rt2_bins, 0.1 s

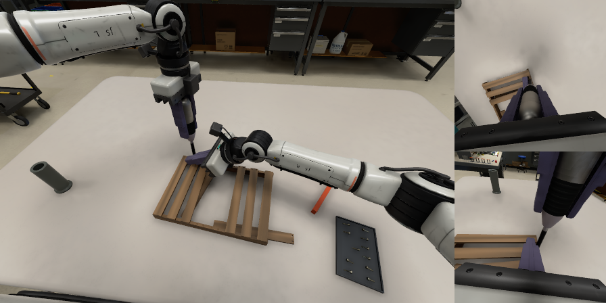R 513 170 43, 24 77 -59, 96 -29 1, 0. L 533 163 160, -3 -1 -100, 96 -28 -2, 36. Base. Head 6 48. Camera 148 8 508, 67 7 -74, 11 -99 0

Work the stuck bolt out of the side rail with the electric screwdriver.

0 128 128 128 128 128 128 255 128 128 128 128 128 128 254 128 128 128 128 128
